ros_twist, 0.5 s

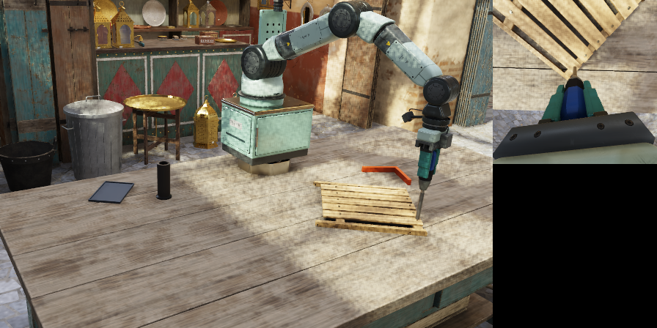R 602 98 171, 0 0 -100, -21 98 0, 32. Camera 1391 -1048 645, -77 54 -35, 56 83 4

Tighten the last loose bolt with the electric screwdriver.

twist: {linear: {x: 0.001, y: -0.001, z: -0.003}, angular: {x: 0.00, y: 0.00, z: 0.00}}
gripper: {position: 0.023}
